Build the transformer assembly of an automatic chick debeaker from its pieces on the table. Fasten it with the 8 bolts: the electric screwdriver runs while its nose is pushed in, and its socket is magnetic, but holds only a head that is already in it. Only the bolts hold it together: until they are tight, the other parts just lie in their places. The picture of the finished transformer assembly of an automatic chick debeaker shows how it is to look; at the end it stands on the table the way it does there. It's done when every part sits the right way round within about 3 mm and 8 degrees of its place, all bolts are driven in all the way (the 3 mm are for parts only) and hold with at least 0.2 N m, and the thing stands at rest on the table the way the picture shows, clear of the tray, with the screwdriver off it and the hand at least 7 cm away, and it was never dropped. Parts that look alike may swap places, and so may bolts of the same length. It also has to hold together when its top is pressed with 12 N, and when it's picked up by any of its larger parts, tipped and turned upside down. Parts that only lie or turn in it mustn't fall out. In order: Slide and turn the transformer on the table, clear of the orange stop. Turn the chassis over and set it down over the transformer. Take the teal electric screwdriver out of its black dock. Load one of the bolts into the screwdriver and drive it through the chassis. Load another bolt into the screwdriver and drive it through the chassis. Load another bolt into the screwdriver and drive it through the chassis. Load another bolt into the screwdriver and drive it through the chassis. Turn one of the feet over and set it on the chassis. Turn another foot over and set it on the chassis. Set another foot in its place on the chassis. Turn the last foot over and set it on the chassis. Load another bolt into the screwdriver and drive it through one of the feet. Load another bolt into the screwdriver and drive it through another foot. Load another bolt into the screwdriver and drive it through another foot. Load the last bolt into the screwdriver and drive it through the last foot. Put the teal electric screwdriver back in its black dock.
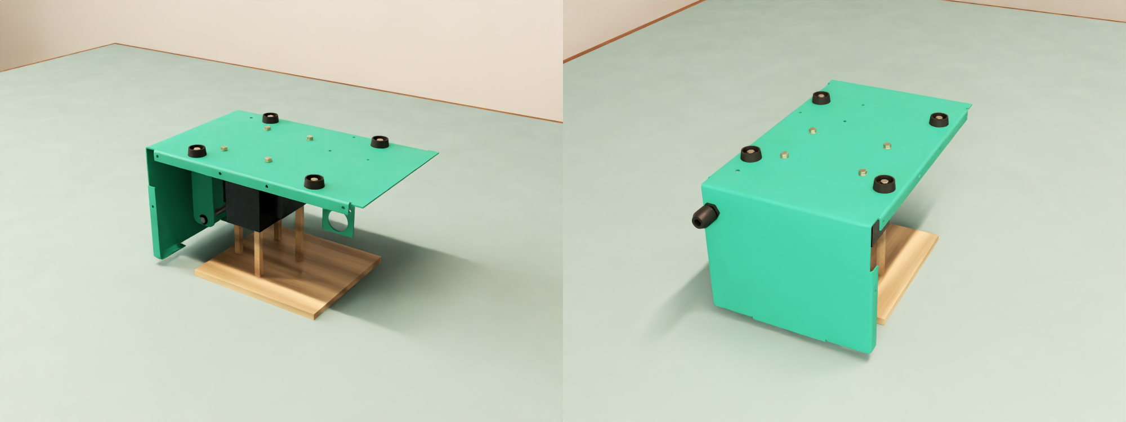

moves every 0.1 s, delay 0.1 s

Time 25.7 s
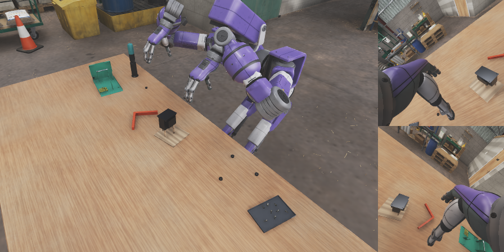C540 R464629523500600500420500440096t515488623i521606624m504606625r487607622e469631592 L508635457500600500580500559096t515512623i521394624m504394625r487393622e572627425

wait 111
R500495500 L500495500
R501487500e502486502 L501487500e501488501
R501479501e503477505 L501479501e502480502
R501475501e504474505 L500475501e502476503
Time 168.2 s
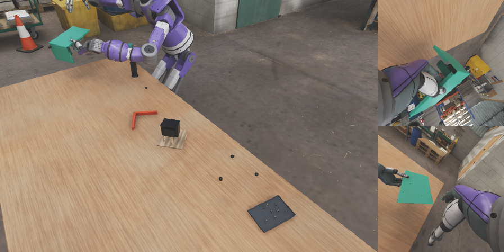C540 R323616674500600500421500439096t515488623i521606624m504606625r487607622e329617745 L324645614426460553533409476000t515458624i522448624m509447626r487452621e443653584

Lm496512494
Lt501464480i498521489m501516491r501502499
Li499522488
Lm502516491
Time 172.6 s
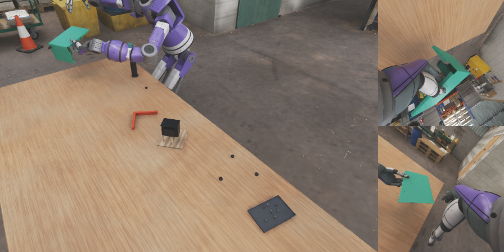C540 R323616674500600500421500439096t515488623i521606624m504606625r487607622e329617745 L324645614426460553533409476000t516458624i522447624m507447626r488452620e443653584

Lt502464479
hold
hold
hold
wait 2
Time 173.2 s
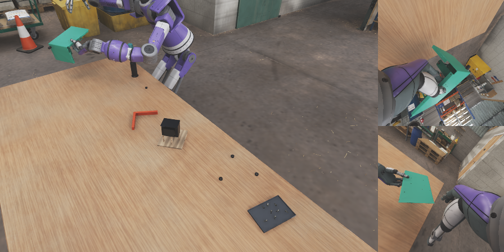C540 R323616674500600500421500439096t515488623i521606624m504606625r487607622e329617745 L324645614426460553533409476000t516458624i522448624m508447626r488452620e443653584

hold
hold
hold
Lt503463479
Lr501503499
Lm497514492
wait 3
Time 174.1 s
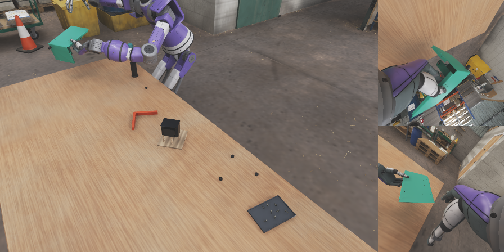C540 R323616674500600500421500439096t515488623i521606624m504606625r487607622e329617745 L324645614426460553533409476000t516458624i522448624m509447626r488452620e443653584

hold
hold
hold
Lm496515492
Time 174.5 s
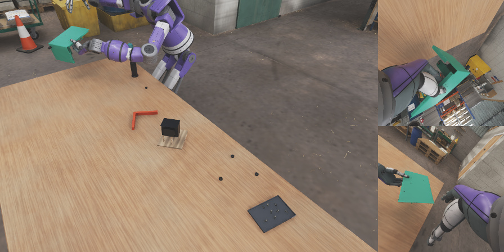C540 R323616674500600500421500439096t515488623i521606624m504606625r487607622e329617745 L324645614426460553533409476000t516458624i522448624m509447626r488452620e443653584

hold
hold
Lt504463479m498515491
hold
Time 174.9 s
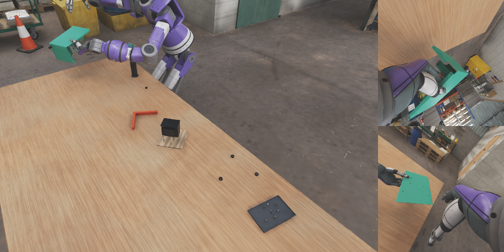C540 R323616674500600500421500439096t515488623i521606624m504606625r487607622e329617745 L324645614426460553533409476000t516458624i522447624m506448626r488453620e443653584

hold
hold
hold
hold
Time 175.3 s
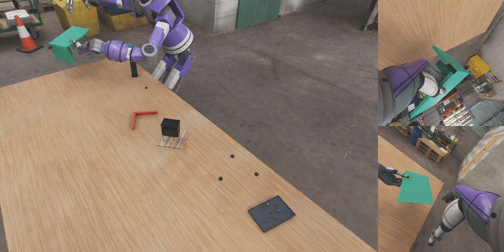C540 R323616674500600500421500439096t515488623i521606624m504606625r487607622e329617745 L324645614426460553533409476000t516458624i522447624m507447626r488453620e443653584

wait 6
Lm498516491
hold
hold
Lm499515491
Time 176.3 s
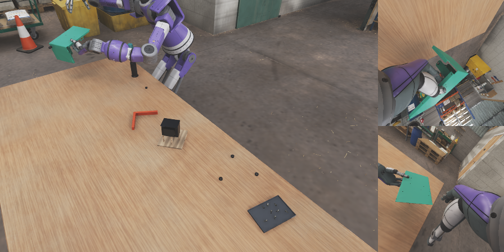C540 R323616674500600500421500439096t515488623i521606624m504606625r487607622e329617745 L324645614426460553533409476000t516458624i522447624m506448625r488453620e443653584

hold
hold
hold
Lt504463478
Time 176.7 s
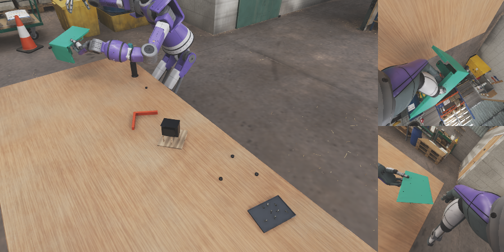C540 R323616674500600500421500439096t515488623i521606624m504606625r487607622e329617745 L324645614426460553533409476000t516458624i522447624m506448625r488453620e443653584

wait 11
L500498500500500501500t505463478
L500498500498500502500
L500498500496500502500
L500498500494500502500
L500498500494500502500
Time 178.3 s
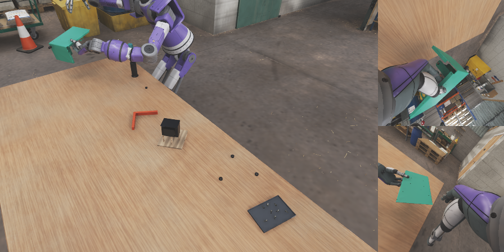C540 R323616674500600500421500439096t515488623i521606624m504606625r487607622e329617745 L324645614426460554533408478000t516458624i522447624m506448625r488453620e443652584

L500498500494500502500
L500498500495500502500
L501498500497500501500
L501498501499500501500
